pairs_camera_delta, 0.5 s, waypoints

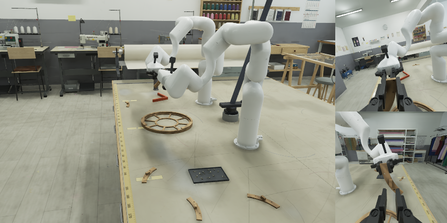R -55 -207 1534, 21 43 -88, -98 6 -20, 18. L -17 -206 1439, -21 -42 88, 94 14 29, 19. Camera 645, 2 -93 -35

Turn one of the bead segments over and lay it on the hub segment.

R: position x=+10 y=+18 z=-38 rotation rx=-0.3 ry=-0.1 rz=-2.6 | L: position x=+0 y=+0 z=+0 grip=-19
